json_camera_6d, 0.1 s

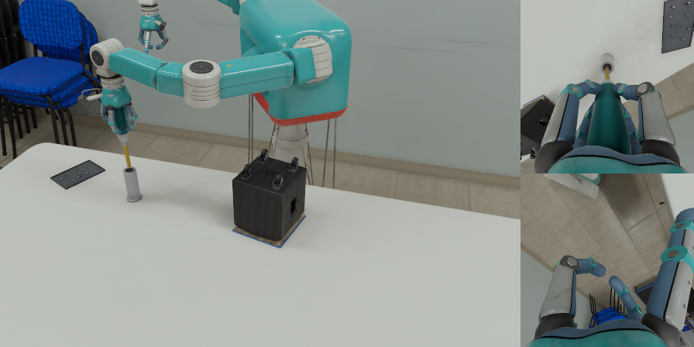R -380 -449 1850, 0 84 54, -99 -7 12, 11, tips 0 -12 111, 97 0 108, 0 13 111, -96 0 108. L -395 -133 1457, 1 84 55, -98 -10 17, 27, tips 0 20 122, 20 0 123, 0 -20 123, -21 0 122. Base. Camera 1693, -1 -84 -55
{"right": {"position": [-0.380, -0.449, 1.850], "rotation": [-0.142, 0.536, -0.832, -0.990, -0.074, 0.121], "gripper": 0.011, "thumb": [0.000, -0.012, 0.111], "index": [0.097, 0.000, 0.108], "middle": [0.000, 0.013, 0.111], "ring": [-0.096, 0.000, 0.108]}, "left": {"position": [-0.395, -0.133, 1.457], "rotation": [-0.198, 0.537, -0.820, -0.980, -0.098, 0.172], "gripper": 0.027, "thumb": [0.000, 0.020, 0.122], "index": [0.020, 0.000, 0.123], "middle": [0.000, -0.020, 0.123], "ring": [-0.021, 0.000, 0.122]}, "base": [0.000, 0.000, 0.000]}

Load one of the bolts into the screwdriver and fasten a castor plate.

{"right": {"position": [-0.380, -0.449, 1.850], "rotation": [-0.142, 0.536, -0.832, -0.990, -0.074, 0.121], "gripper": 0.011, "thumb": [0.000, -0.012, 0.111], "index": [0.096, 0.000, 0.108], "middle": [0.000, 0.013, 0.111], "ring": [-0.097, 0.000, 0.109]}, "left": {"position": [-0.395, -0.148, 1.448], "rotation": [-0.198, 0.537, -0.820, -0.980, -0.096, 0.173], "gripper": 0.013, "thumb": [0.000, -0.011, 0.100], "index": [-0.022, 0.000, 0.086], "middle": [0.000, 0.022, 0.086], "ring": [0.020, 0.000, 0.087]}, "base": [0.000, 0.000, 0.000]}
